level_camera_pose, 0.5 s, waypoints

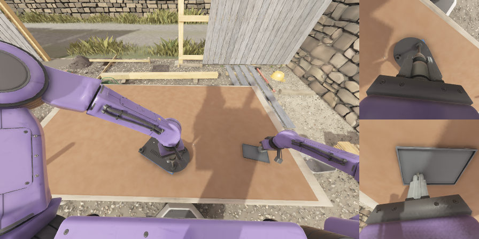R 505 703 341, 0 98 21, -100 0 2, 2. L -34 548 227, 0 100 -2, -95 0 -33, 34. Base. Camera 720, 0 77 64, 100 0 0
R626676335500598521400500502002 L492637307500600498405500467034 B500500500

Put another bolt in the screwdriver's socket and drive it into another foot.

R623672336497598519400496505000 L492634307500600498405500467010
